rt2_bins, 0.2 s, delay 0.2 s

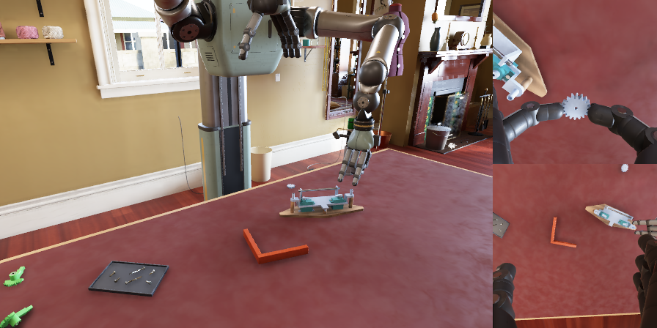R 453 -174 1240, 0 0 -100, 0 100 0, 126, tips 0 -75 145, 23 74 147, 0 74 147, -23 74 147. L 504 155 859, 1 1 -100, -28 96 0, 23, tips 0 22 129, 23 -89 140, 0 -19 130, -23 -87 142. Base. Camera 1123 -669 1256, -79 50 -35, 54 84 -2

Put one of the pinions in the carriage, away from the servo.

0 128 128 128 128 128 128 0 128 128 128 128 128 128 128 128 128 128 128 128 134 100 122 127 127 138 239 128 128 129 128 128 128 128 128 128 128 128 128 128 128 128
